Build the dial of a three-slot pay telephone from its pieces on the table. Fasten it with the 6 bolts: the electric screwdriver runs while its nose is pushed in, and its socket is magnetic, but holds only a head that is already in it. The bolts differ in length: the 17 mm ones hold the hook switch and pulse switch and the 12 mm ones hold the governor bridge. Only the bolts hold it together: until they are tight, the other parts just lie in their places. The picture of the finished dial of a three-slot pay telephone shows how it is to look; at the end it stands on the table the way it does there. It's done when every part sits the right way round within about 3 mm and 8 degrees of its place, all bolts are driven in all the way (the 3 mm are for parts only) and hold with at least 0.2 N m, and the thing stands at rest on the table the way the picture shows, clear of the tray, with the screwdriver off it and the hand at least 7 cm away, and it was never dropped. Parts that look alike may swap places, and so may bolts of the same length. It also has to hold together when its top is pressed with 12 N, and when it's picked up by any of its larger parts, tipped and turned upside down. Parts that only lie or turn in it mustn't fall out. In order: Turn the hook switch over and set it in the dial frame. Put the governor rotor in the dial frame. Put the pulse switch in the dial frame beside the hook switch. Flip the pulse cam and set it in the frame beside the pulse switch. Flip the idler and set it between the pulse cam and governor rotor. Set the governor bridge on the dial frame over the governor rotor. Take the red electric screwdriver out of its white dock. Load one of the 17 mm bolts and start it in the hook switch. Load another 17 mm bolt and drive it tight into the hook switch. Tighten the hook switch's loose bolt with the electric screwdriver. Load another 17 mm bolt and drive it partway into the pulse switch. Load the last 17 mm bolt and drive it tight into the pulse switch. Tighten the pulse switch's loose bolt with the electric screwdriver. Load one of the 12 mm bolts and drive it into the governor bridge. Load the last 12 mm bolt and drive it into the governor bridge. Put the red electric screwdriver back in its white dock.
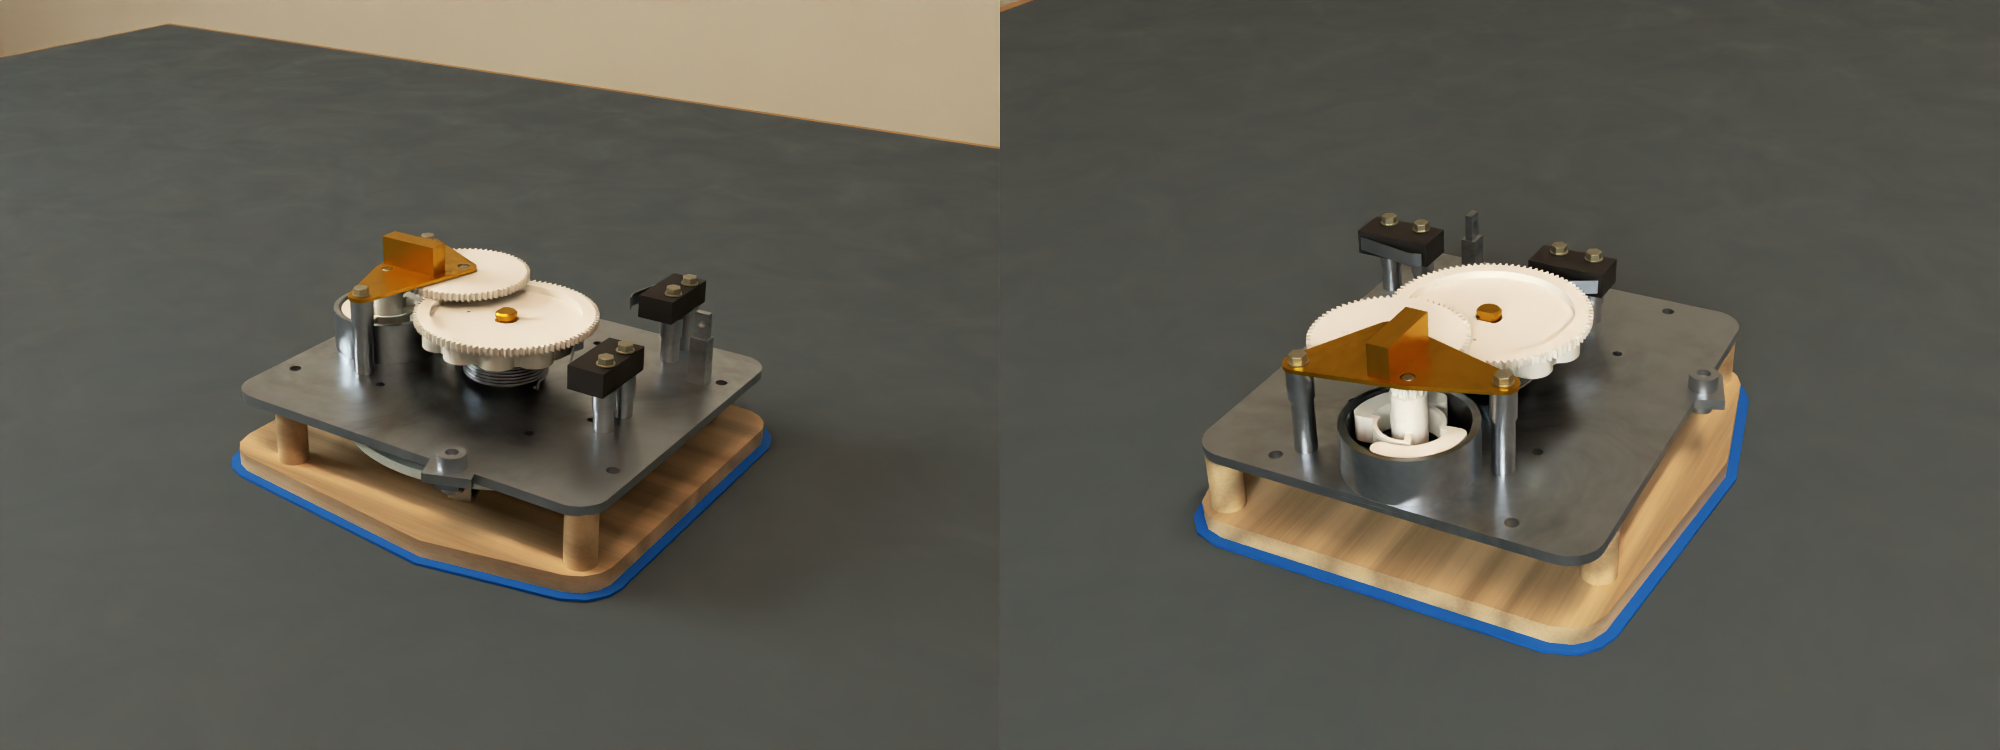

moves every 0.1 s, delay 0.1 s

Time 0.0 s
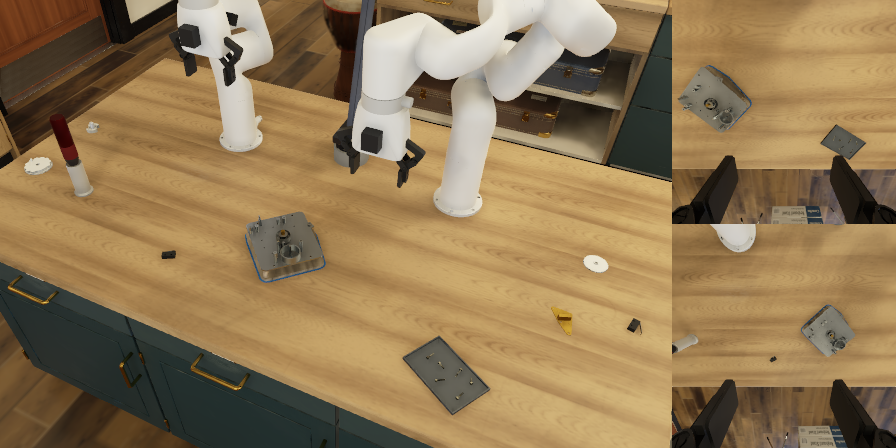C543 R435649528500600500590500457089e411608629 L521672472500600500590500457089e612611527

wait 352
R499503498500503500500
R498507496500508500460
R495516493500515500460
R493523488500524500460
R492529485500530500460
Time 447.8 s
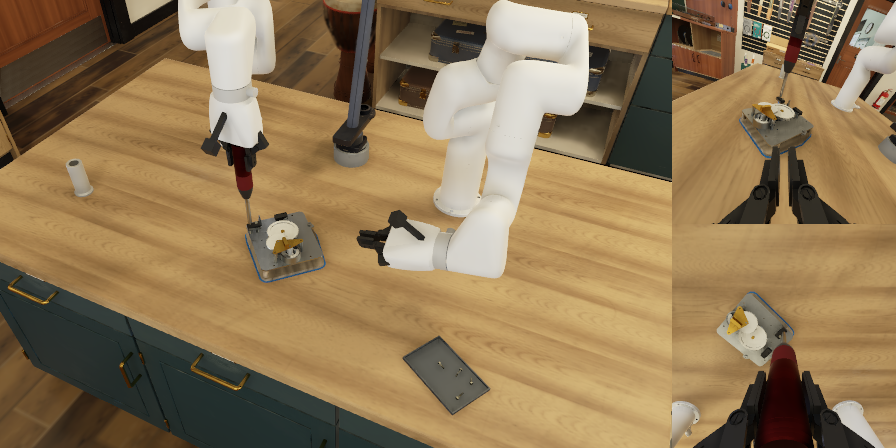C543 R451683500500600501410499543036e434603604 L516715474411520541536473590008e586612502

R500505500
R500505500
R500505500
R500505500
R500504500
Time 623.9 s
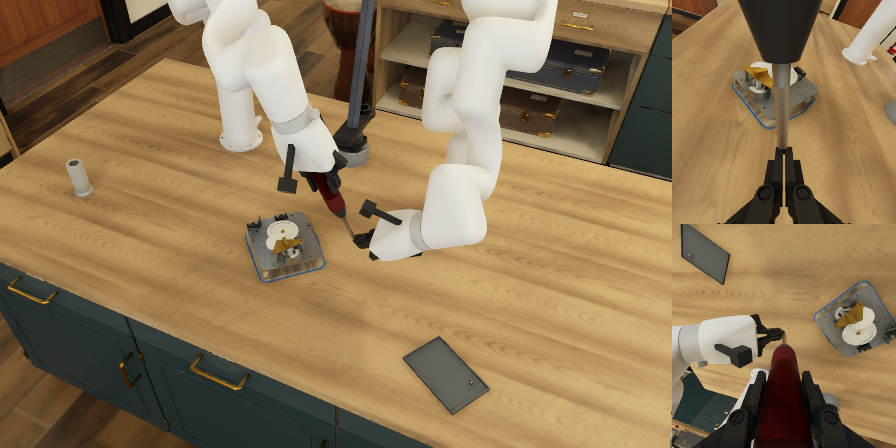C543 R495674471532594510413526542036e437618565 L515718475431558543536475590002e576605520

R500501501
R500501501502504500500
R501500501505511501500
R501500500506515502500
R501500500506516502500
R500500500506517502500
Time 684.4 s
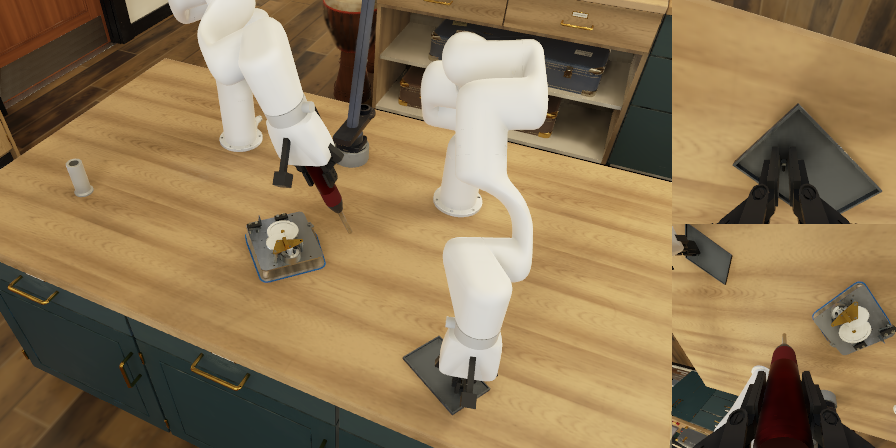C543 R493671470533594510413526542036e438618565 L559739400500600500402500520012e566622490

hold
L500499500
L500497500
L500494501501500500500
L501491503503500500500
L502488505507500499503
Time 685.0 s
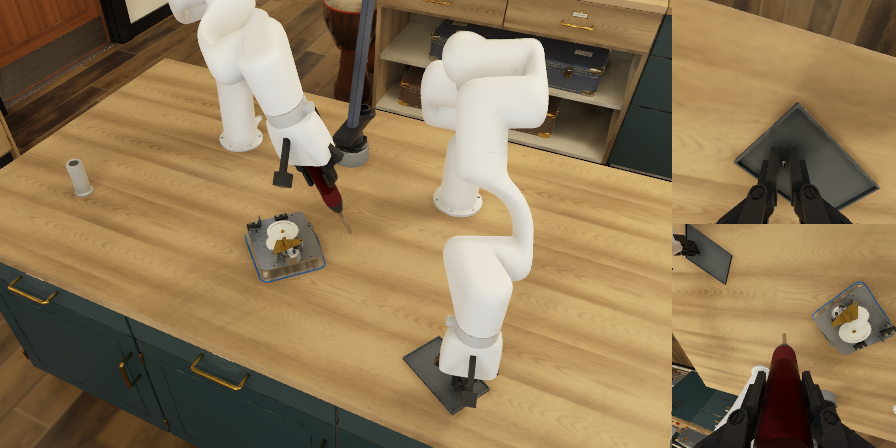C543 R493671470533594510413526542036e438618565 L559738401500600500402500520011e566622490

L503487509511500498500
L502489510512500498500
L502492508510500498495
L502495505506500499500
hold
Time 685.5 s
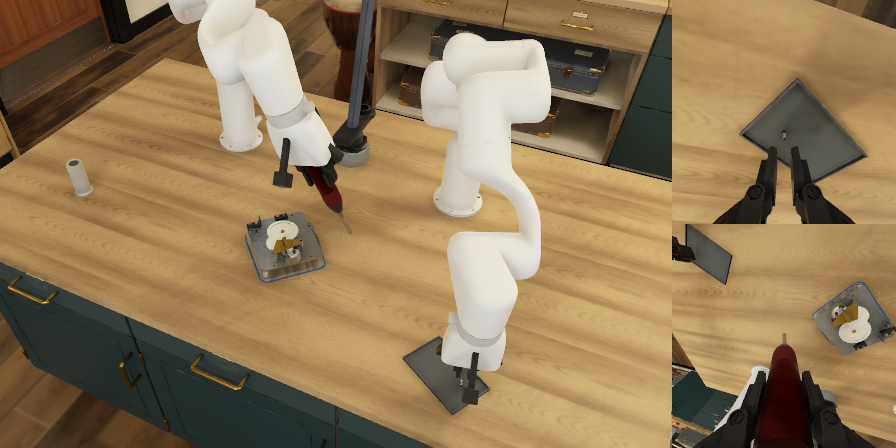C543 R493671470533594510413526542036e438618565 L560732405503599517402500520014e566623489

L500500501501500500505
L499500500500501500514
hold
L500500500500500500500
L500500500
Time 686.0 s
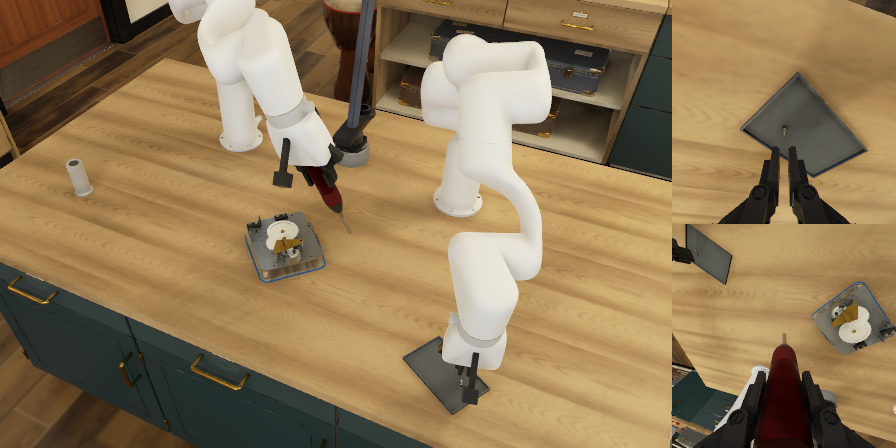C543 R493671470533594510413526542036e438618565 L561732405504598519402500520011e566623489

L500500500500500500490
hold
hold
hold
hold
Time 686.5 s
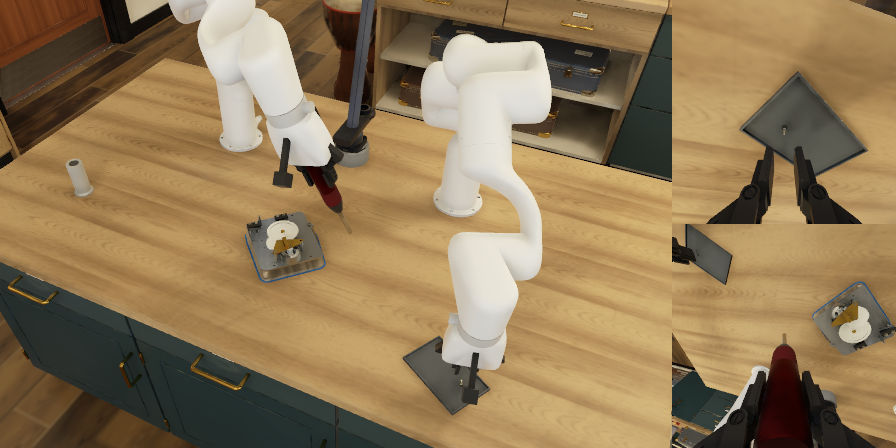C543 R493671470533594510413526542036e438618565 L561732405504598519402500520017e566623489

hold
hold
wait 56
L500501500
L500503500500501500500
L500506501
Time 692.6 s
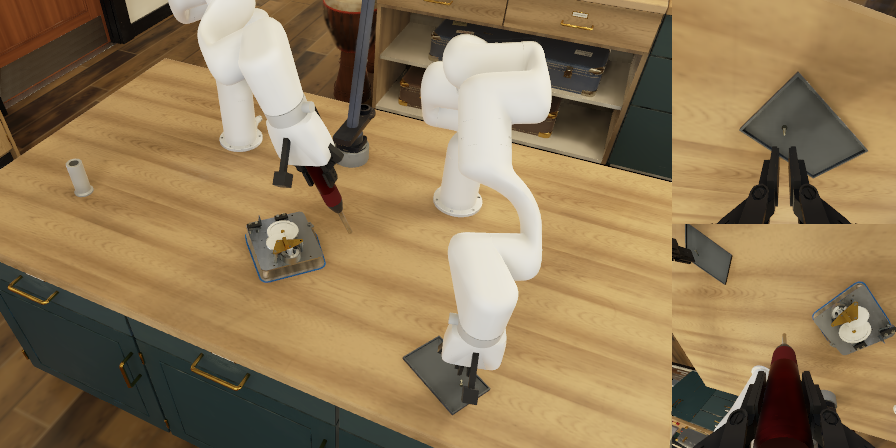C543 R493671470533594510413526542036e438618565 L561732405504598519402500521009e566623489

L500506501500502500500
L500506501500502500500
L500506500500502500500
L500507500
L500505500
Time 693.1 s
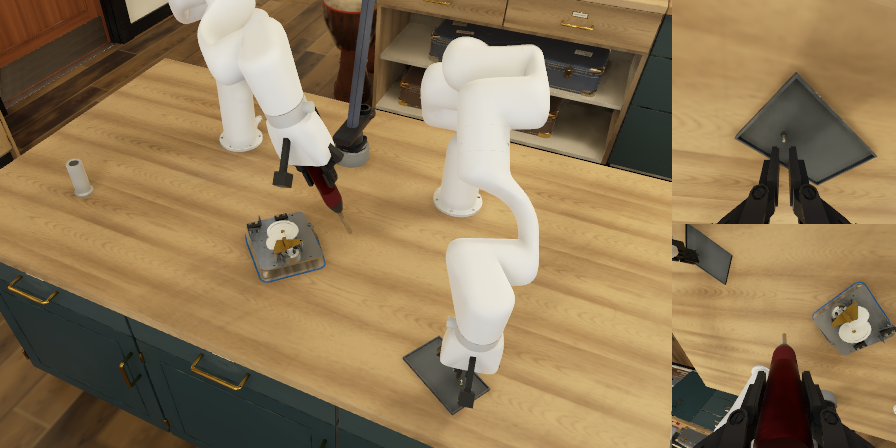C543 R493671470533594510413526542036e438618565 L561736406504598519403500524009e565624488

L500504500
L500505501
L500505501
L500503500
L500502500
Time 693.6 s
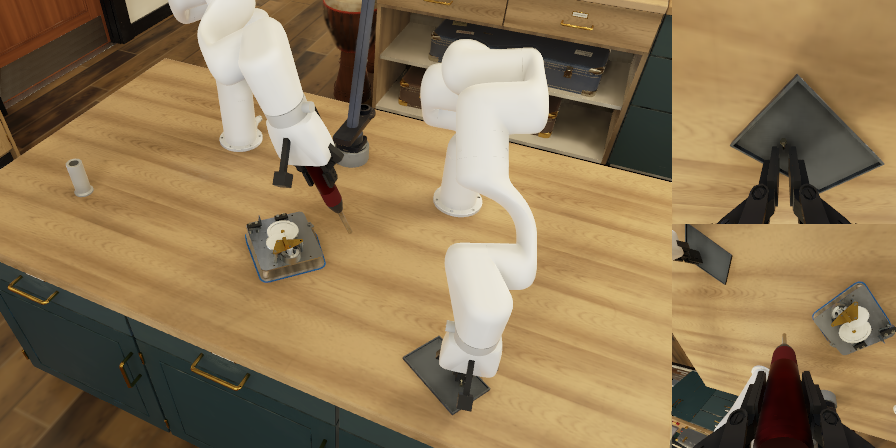C543 R493671470533594510413526542036e438618565 L561738406504598519403500524009e565625487

L499503500
L499503500
L499502500
L500500500
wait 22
L500500500500500500491
hold
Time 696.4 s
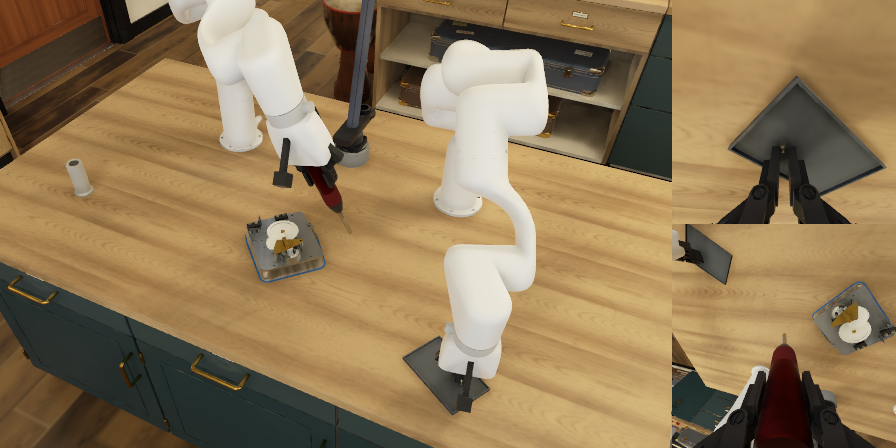C543 R493671470533594510413526542036e438618565 L560739406504598519403500524009e565626487

hold
hold
hold
hold
hold
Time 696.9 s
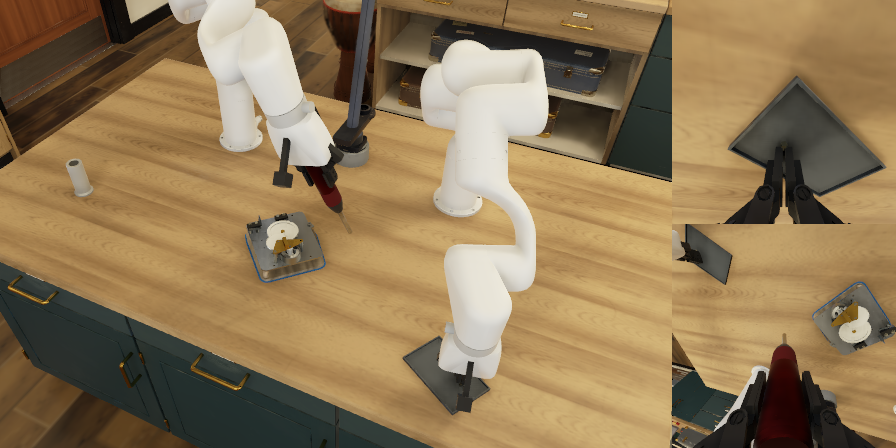C543 R493671470533594510413526542036e438618565 L560739406504598519403500524002e565626487

L500497500
L500493500
L500486500
L500481500500501500500
L495479505501504503500
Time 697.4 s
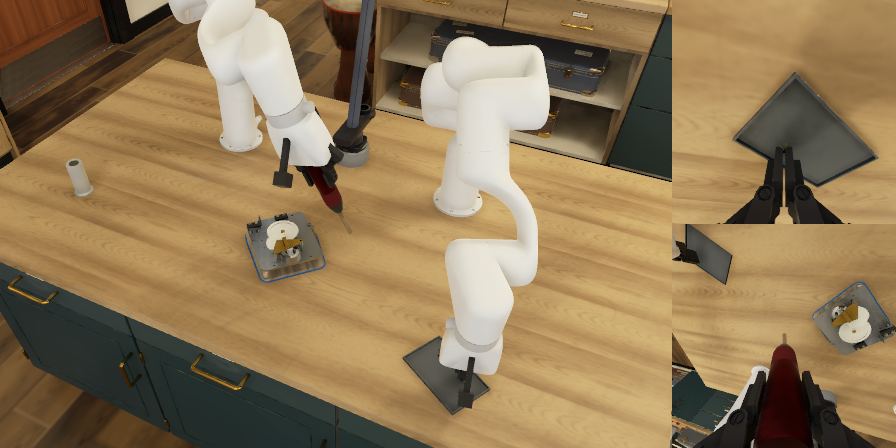C543 R493671471533594510413526542036e438618565 L560735406504598519403500524002e565624488

L489480512502508507500
L481484521503514511500
L474488527504520516500
L471490532504522519500
L471490535503523520500
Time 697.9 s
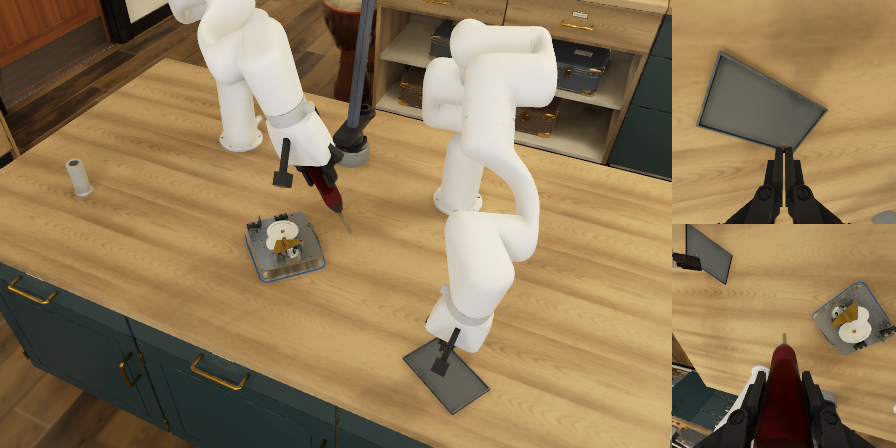C543 R493671470533594510413526542036e438618565 L551726416491597524414480548002e569618495

L471488535501523521500
L472489536500523522500
L476489536499522523500
L477490537498521523500
L480490536496520523500
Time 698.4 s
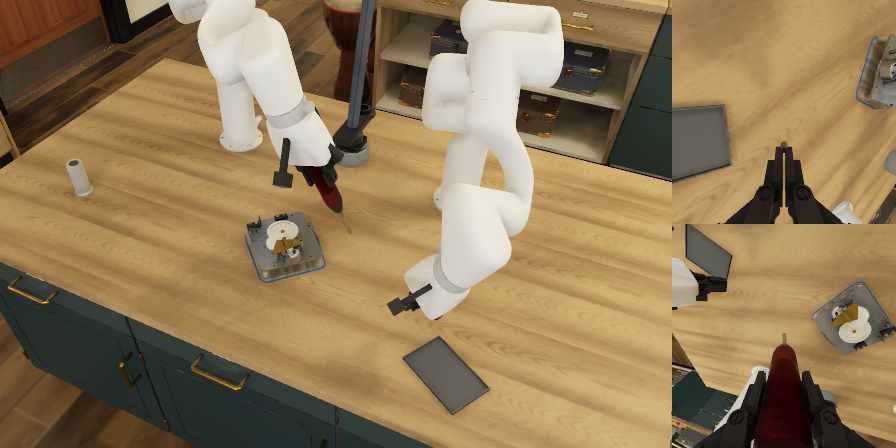C543 R493671470533594510413526542036e438618565 L536720436465588533456454577002e574611504

L482489537495520524500
L485489537493519524500
L486489537492518524500
L488490539492517525500
L489490537491515524500
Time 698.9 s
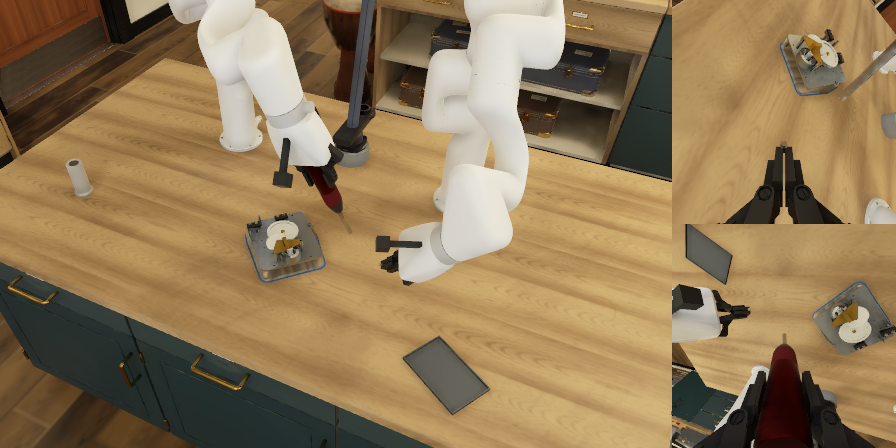C543 R493671470533594510413526542036e438618565 L527714456443572540509457590002e577606515

L489494533491512521500
L488498527493509516500
L487504520496506510500
L484509514
L484512511
